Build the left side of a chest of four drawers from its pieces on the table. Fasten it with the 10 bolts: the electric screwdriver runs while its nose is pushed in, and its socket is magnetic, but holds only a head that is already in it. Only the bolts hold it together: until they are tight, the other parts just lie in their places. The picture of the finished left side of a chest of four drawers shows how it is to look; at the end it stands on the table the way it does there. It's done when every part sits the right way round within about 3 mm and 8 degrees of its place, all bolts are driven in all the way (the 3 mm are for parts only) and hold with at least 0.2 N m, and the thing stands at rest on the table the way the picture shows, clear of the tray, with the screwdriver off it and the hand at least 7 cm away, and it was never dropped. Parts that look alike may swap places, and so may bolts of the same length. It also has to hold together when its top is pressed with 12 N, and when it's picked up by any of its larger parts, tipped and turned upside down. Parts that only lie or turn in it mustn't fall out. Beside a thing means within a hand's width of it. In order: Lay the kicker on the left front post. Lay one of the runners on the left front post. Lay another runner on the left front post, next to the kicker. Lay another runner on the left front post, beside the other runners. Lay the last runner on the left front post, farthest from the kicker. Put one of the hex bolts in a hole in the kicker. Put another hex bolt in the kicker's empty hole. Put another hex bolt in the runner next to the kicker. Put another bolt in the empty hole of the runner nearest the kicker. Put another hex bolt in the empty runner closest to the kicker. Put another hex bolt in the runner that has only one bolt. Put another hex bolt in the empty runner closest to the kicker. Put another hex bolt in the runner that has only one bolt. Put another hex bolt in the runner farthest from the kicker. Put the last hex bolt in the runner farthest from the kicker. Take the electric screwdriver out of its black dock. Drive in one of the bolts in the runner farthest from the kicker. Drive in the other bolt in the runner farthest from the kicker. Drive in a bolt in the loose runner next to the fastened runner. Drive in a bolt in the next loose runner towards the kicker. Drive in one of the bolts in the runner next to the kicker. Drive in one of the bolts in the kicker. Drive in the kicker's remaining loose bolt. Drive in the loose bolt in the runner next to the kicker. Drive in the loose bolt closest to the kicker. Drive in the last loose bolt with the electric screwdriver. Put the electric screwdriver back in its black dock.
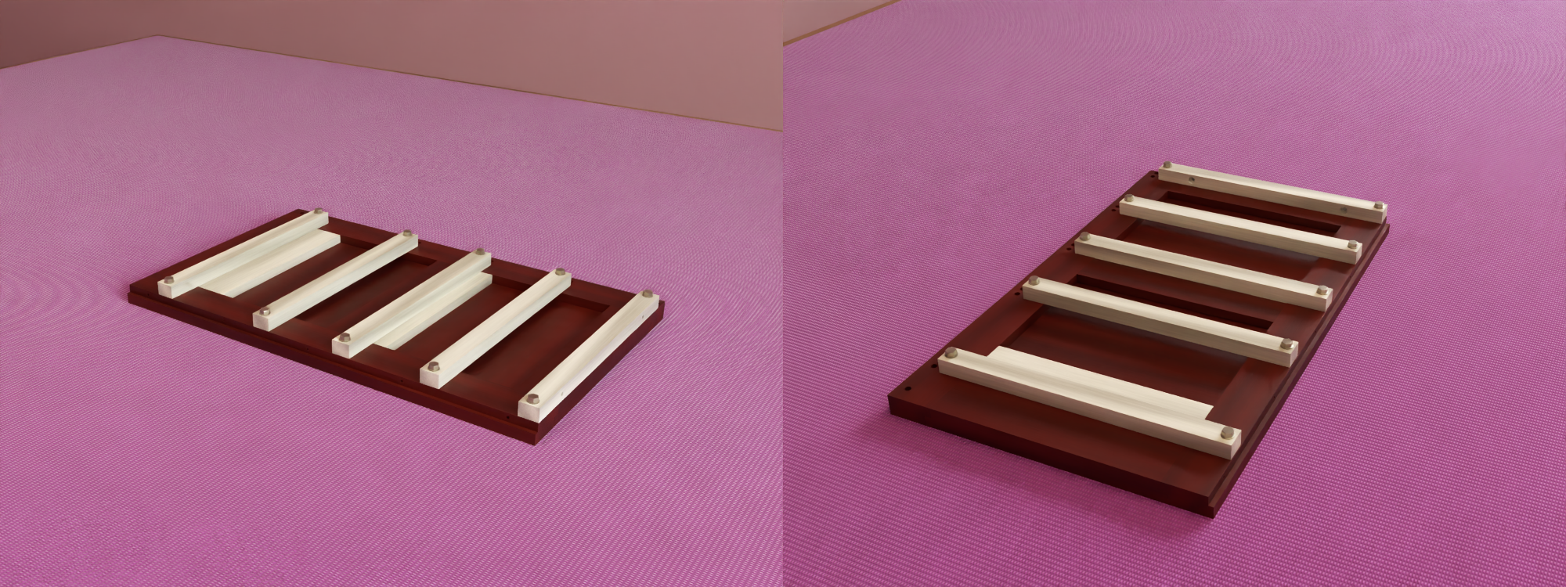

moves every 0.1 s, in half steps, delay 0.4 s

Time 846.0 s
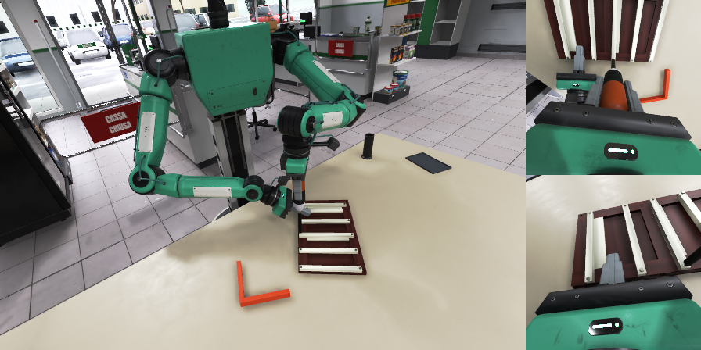C533 R526656421584553490489500401000e388615435 L515615396500600499476499403035e567582470

hold
hold
hold
hold
hold
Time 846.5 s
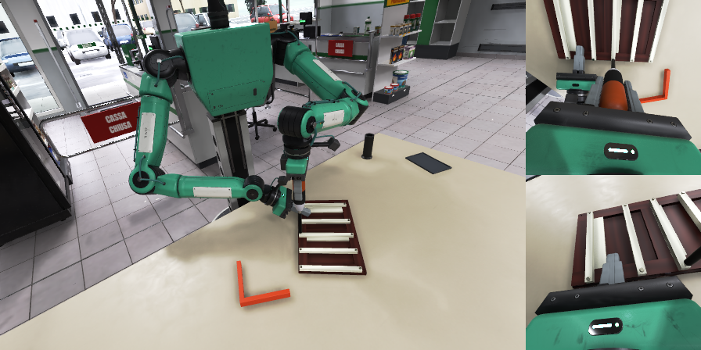C533 R526656421584553490489500401000e388615435 L515615396500600499476499403035e568580470

hold
hold
hold
L500500500
L500504500
L500508500
L500510500
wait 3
L500508500
hold
